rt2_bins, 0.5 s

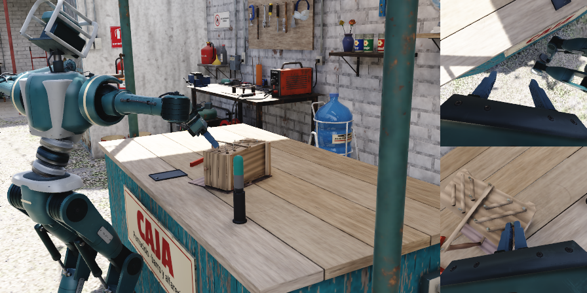R 363 -461 184, 36 -51 -78, -81 -59 1, 6. L 391 324 273, 11 -32 -94, -94 -34 0, 69. Base. Camera -1024 -1475 599, 79 56 -24, 57 -82 -3

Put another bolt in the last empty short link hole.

0 130 126 122 128 128 128 254 128 128 128 128 128 128 94 128 128 128
